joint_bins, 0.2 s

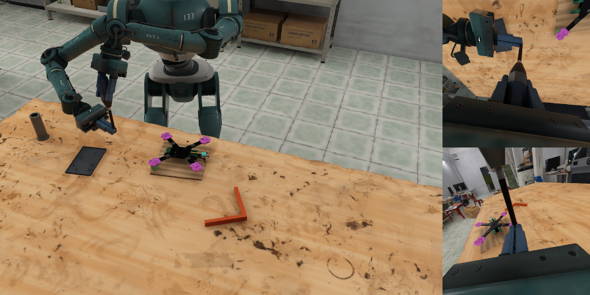R joints 9 64 -28 109 -37 25 -86, 478 -207 138, 57 80 -16, 81 -58 0, 2. L joints 96 -14 -74 65 71 -86 42, 490 -201 286, 36 -26 -89, 58 81 0, 34. Torso joints 338. Base. Camera 1518 139 905, -77 3 -63, 3 100 0

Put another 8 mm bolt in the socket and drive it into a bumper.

128 128 128 128 128 128 128 0 126 128 127 129 127 129 129 0 128 128 128 128
